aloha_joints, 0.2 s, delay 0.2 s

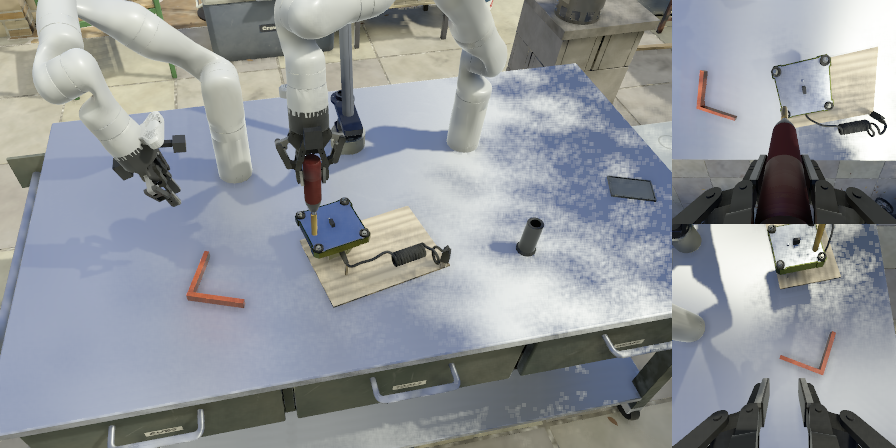R joints -88 45 -87 104 25 76 85, 360 -457 240, -1 35 -94, 100 0 -1, 31. L joints 46 44 -32 48 32 89 111, 432 -170 306, 19 -1 -98, 0 100 -1, 38. Camera 1248 -285 1064, -66 13 -74, 20 98 0
[0.797, 0.767, -0.561, 0.833, 0.555, 1.545, 1.939, 0.44, -1.536, 0.777, -1.519, 1.814, 0.438, 1.323, 1.486, 0.37]

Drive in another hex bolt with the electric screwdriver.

[0.849, 0.705, -0.569, 0.951, 0.541, 1.511, 1.832, 0.00, -1.537, 0.777, -1.519, 1.814, 0.438, 1.323, 1.485, 0.37]
